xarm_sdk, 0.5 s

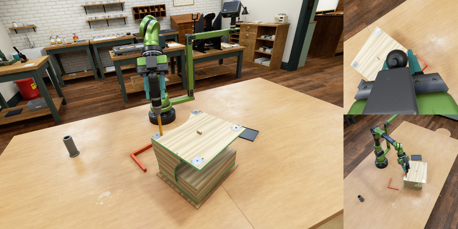R 436 -121 1116, 50 -17 -85, -34 -94 -1, 36. Camera 957 -238 1350, -83 26 -50, 35 93 -9
arm.set_servo_cartesian([436.0, -121.3, 1115.8, -179.3, -32.1, -20.1])
arm.set_gripper_position(327)

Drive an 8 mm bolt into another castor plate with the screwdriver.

arm.set_servo_cartesian([470.1, -114.1, 1142.3, -179.7, -31.8, -17.1])
arm.set_gripper_position(236)
